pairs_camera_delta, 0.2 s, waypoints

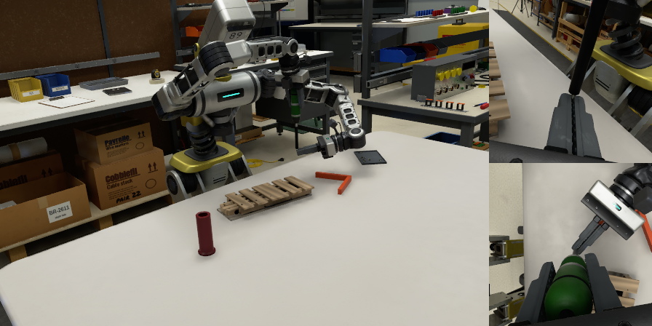R 183 -208 1595, 22 83 52, 79 16 -59, 31. L 202 -41 1651, -97 23 9, 1 -34 94, 1. Base. Camera 1398, -7 -94 -34

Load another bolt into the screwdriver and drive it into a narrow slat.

R: position x=-1 y=+0 z=+1 rotation rx=-0.8 ry=-9.2 rz=-3.9 grip=-10 | L: position x=+0 y=+0 z=+0 grip=-1 | base forward=+0 left=+0 turn_left=+0.0
